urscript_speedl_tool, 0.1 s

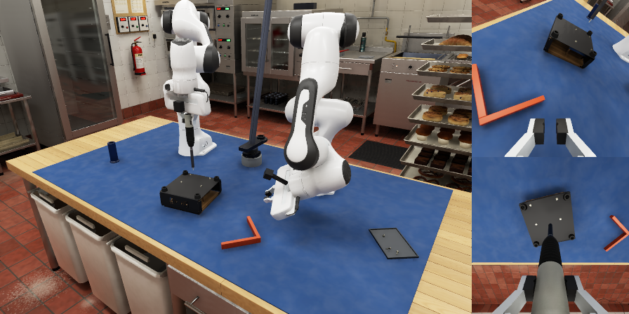R -186 381 1207, 0 100 -1, 80 -1 -60, 30. L 93 588 994, -77 50 40, 22 -38 90, 13. Camera 717, -1 40 91, 100 3 0

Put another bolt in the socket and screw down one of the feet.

speedl(in_tool([0.081, -0.189, 0.035, 0.00, 0.00, 0.00]), a=5) # right
rq_move(255) # right
speedl(in_tool([-0.151, -0.004, -0.143, 0.34, -0.55, -0.70]), a=5) # left
rq_move(205) # left
